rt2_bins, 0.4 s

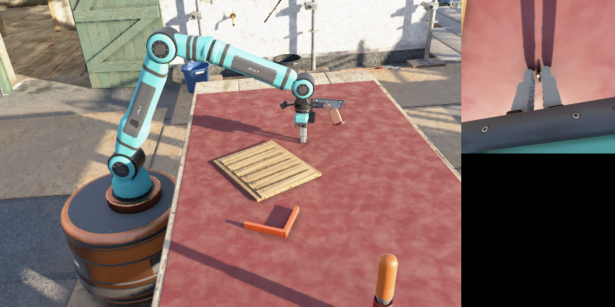R 842 -150 16, 0 -1 -100, 34 94 -1, 12. Base. Camera 611 -1668 832, -4 87 -49, 100 0 -8

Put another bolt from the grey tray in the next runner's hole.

0 128 129 127 128 128 128 228 128 128 128
